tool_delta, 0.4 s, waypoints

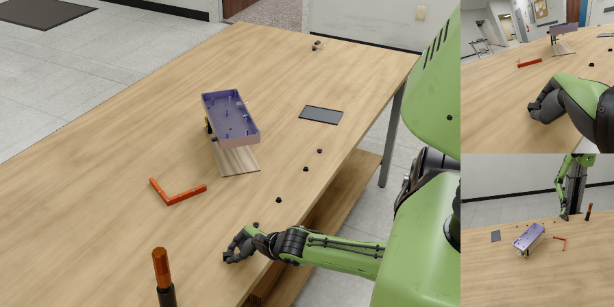R -33 922 842, -70 72 -4, -6 0 100, 2, tips 15 35 124, 16 59 125, 7 45 62, -11 43 56. Base. Camera 937, -2 58 81, 100 4 0

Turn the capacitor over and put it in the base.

R497500503500501500499t501507498i501493498m500500500r500500500 B500500499
